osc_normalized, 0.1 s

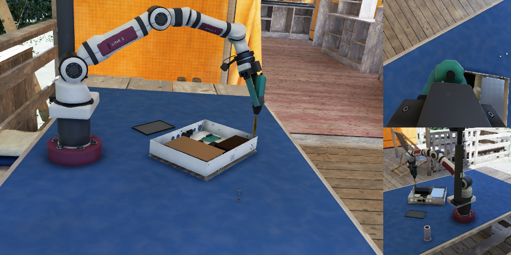R 604 96 189, 37 -28 -88, -59 -81 1, 34. Camera 283 -1167 557, 7 93 -35, 100 -5 8

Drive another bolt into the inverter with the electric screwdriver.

[-0.002, 0.001, -0.019, 0.000, 0.000, 0.000, 0.99]
